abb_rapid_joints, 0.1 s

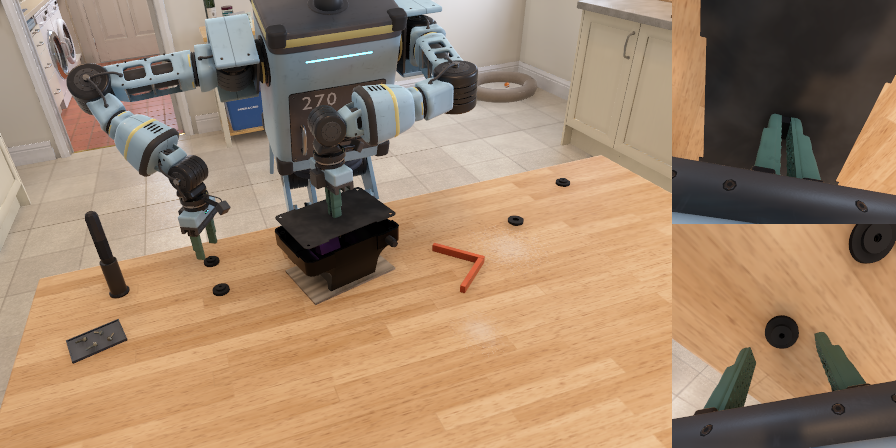R joints 65 94 -89 134 59 -58 -11, 233 -413 811, 0 0 -100, 86 -50 0, 62. L joints 104 -5 -94 86 -94 86 14, 392 -110 932, -2 1 -100, 97 23 -1, 7. Torso joints 462. Base. Camera 1404 -366 1550, -82 21 -53, 29 95 -7
T_ROB_R: MoveAbsJ [65.3,94.1,-89.4,134.0,58.5,-58.1,-10.7], vmax, fine, tool0;
T_ROB_R: g_MoveTo 61.6;
T_ROB_L: MoveAbsJ [103.7,-4.6,-94.0,86.0,-94.3,86.2,14.4], vmax, fine, tool0;
T_ROB_L: g_MoveTo 7.4;
Set_torso [461.6];
Set_base [0.0,0.0,0.0];

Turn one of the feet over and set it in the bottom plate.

T_ROB_R: MoveAbsJ [65.3,94.2,-89.5,134.0,58.5,-58.0,-10.7], vmax, fine, tool0;
T_ROB_L: MoveAbsJ [102.0,-5.5,-95.6,84.3,-95.9,84.8,14.1], vmax, fine, tool0;
T_ROB_L: g_MoveTo 0.3;
Set_base [0.0,0.1,0.0];
